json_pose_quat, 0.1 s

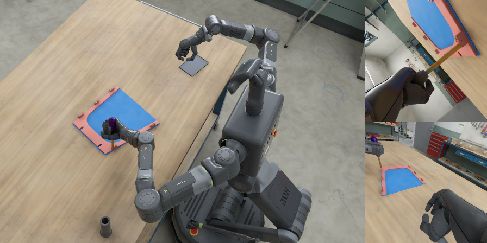R 452 -274 193, -12 33 -94, 94 35 0, 0, tips 18 36 107, 18 58 108, 6 43 74, -10 40 66, -22 39 59. L 599 266 154, 81 58 -10, -57 81 15, 0, tips 36 -63 103, 20 -35 71, 6 -34 71, -9 -30 66, -21 -29 65. Base. Camera 1 1078 1631, 17 -57 -80, -89 -43 12
{"right": {"position": [0.452, -0.274, 0.193], "rotation": [0.146, -0.560, -0.810, -0.100], "gripper": 0.000, "thumb": [0.018, 0.036, 0.107], "index": [0.018, 0.058, 0.108], "middle": [0.006, 0.043, 0.074], "ring": [-0.010, 0.040, 0.066], "little": [-0.022, 0.039, 0.059]}, "left": {"position": [0.599, 0.266, 0.154], "rotation": [0.622, -0.176, 0.720, 0.254], "gripper": 0.000, "thumb": [0.036, -0.063, 0.103], "index": [0.020, -0.035, 0.071], "middle": [0.006, -0.034, 0.071], "ring": [-0.009, -0.030, 0.066], "little": [-0.021, -0.029, 0.065]}, "base": [0.000, 0.000, 0.000]}

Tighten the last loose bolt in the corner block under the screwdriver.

{"right": {"position": [0.453, -0.273, 0.193], "thumb": [0.018, 0.036, 0.106], "middle": [0.006, 0.043, 0.075], "little": [-0.021, 0.039, 0.059]}, "left": {"position": [0.600, 0.265, 0.156], "rotation": [0.620, -0.174, 0.720, 0.257], "thumb": [0.034, -0.065, 0.102], "index": [0.021, -0.043, 0.057], "middle": [0.006, -0.043, 0.058], "ring": [-0.010, -0.042, 0.055], "little": [-0.021, -0.039, 0.046]}}
